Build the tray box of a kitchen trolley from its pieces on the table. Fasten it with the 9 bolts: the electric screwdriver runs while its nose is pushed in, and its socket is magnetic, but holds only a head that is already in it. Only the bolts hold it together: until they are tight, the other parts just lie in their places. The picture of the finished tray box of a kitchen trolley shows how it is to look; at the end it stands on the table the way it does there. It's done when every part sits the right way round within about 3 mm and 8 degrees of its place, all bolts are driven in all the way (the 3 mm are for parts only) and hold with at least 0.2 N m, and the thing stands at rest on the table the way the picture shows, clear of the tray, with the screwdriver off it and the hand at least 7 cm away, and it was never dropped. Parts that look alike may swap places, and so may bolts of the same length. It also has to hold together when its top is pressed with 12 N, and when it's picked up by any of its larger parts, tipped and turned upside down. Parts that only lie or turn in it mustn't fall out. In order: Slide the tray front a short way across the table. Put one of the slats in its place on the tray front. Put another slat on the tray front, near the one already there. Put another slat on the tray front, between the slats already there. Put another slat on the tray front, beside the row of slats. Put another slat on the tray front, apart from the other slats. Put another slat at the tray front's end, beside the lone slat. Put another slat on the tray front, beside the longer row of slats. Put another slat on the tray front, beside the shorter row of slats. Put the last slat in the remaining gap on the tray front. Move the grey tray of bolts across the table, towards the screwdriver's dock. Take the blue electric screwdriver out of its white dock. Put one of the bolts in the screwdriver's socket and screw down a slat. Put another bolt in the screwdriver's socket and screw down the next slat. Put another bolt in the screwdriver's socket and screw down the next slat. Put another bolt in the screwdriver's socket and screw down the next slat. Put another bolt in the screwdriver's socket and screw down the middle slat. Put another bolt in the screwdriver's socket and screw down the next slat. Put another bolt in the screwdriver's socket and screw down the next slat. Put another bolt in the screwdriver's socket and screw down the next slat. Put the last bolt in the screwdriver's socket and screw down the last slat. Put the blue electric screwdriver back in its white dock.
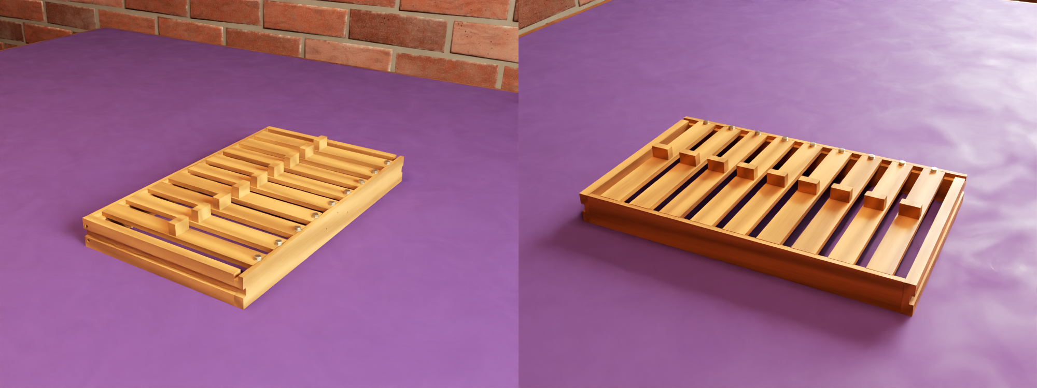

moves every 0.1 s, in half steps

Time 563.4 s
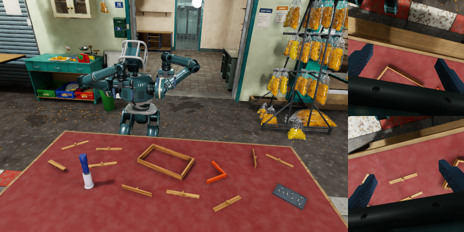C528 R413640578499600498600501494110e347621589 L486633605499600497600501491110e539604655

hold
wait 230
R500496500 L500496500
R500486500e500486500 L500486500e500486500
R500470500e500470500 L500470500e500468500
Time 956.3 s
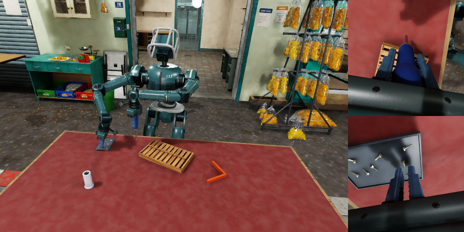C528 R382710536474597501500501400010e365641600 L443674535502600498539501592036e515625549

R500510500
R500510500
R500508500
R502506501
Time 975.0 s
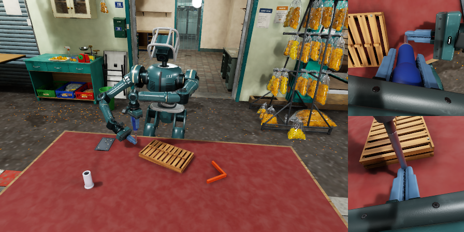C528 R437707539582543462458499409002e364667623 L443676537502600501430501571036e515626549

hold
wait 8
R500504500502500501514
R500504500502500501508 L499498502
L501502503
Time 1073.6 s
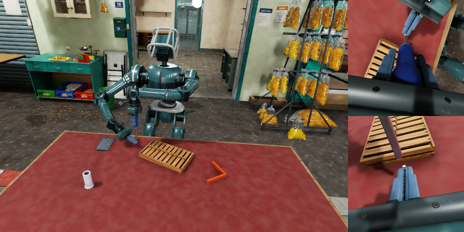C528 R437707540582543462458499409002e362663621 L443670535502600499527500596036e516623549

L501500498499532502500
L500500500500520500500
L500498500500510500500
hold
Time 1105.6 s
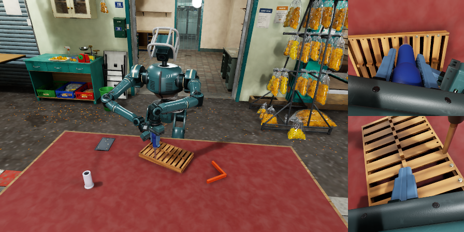C528 R477703527565561454442500418000e383655589 L478683502501600500430501571036e537629546

L500516500
L500516500
hold
hold
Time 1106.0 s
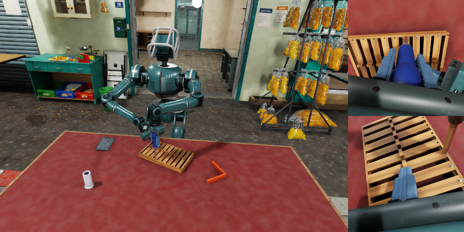C528 R478703527565561454442500418000e383655589 L478683502501600500430501571036e537629546

hold
L500516500
hold
hold
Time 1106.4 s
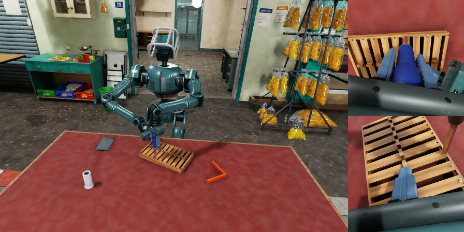C528 R478703527565561454442500418000e383655589 L478683502501600500430501571036e537629546

L502516501
hold
L500516500
L500518500
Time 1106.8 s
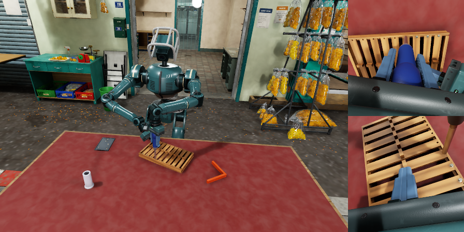C528 R478703527565561454442500418000e383655589 L478683502501600500430501571036e537629546

hold
hold
hold
hold
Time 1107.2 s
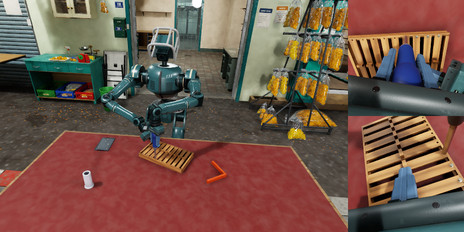C528 R477703527565561454442500418000e383655589 L478684502501600500430501571036e537629546

hold
hold
hold
hold
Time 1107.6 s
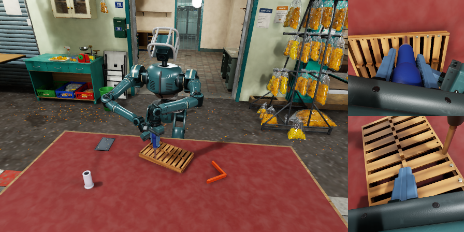C528 R477703527565561454442500418000e383655589 L478684502501600500430501571036e537629546

hold
hold
L500516500
hold
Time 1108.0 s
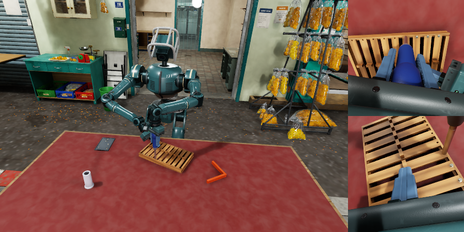C528 R478703527565561454442500418000e383655589 L478684502501600500430501571036e537629546

hold
L500516500
hold
hold
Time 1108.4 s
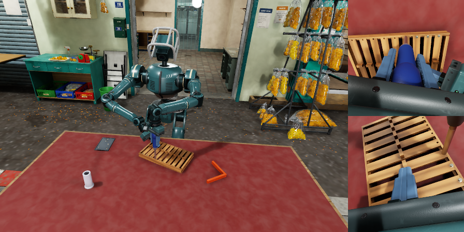C528 R478703527565561454442500418000e383655589 L478684502501600500429501571036e537629546

hold
hold
hold
hold
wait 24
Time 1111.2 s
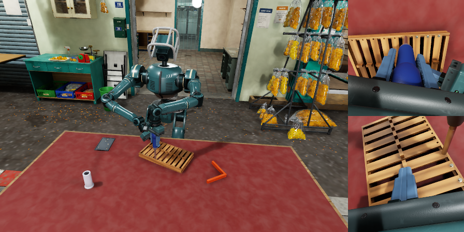C528 R478703527565561454442500418000e383655589 L478684502502600500430501571036e537629546

hold
hold
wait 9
R499506497 L500514500
R499512497 L500510500
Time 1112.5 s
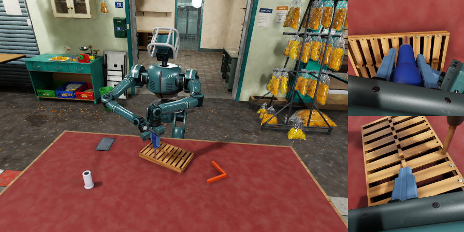C528 R477703527565561454442500418000e383655589 L478684502502600500430501571036e537629546

R499516497 L499504502
R500514500 L499500502
R500510500 L499498502
L500496500
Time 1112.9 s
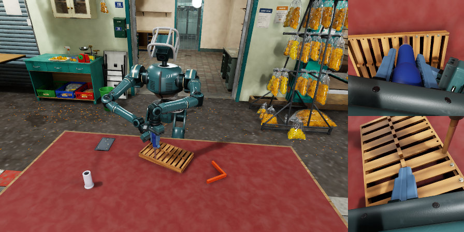C528 R478705526565560454443500418000e383656589 L478683503502600500430501571036e537629546

L500494500
L500490500
R498510503 L500484500
L500478500
